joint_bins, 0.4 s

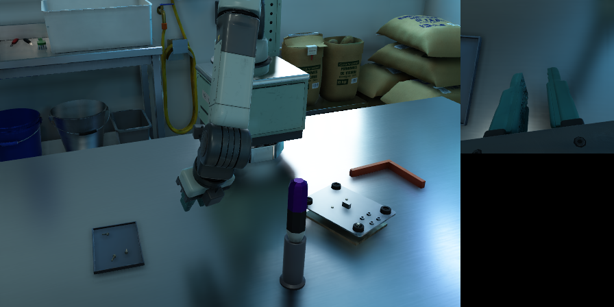R joints 20 61 -6 88 -17 63 -24, 358 -274 847, -59 -11 -80, -19 98 1, 24. Camera 1160 -483 1364, -84 30 -44, 34 94 -1

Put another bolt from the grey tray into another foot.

118 143 104 134 71 111 101 66
